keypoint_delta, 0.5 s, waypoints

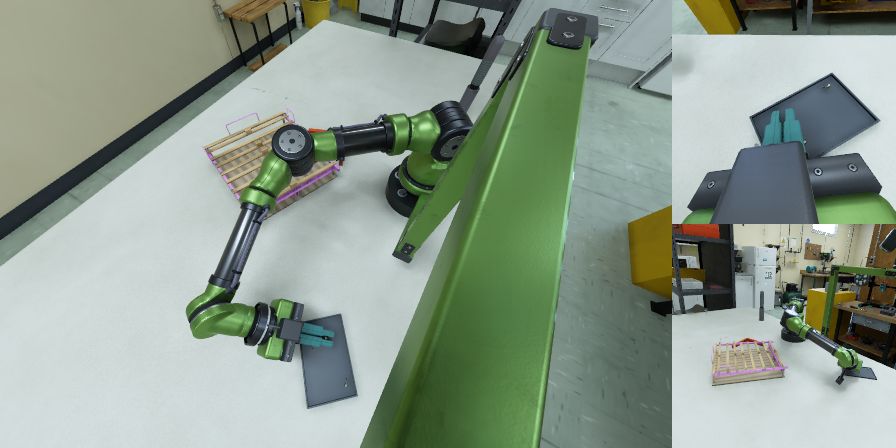R -22 506 12, 80 58 -14, -17 0 -99, 6. Camera 528, 0 88 47, 100 0 0

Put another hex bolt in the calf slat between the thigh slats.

R493469517495506496493511506
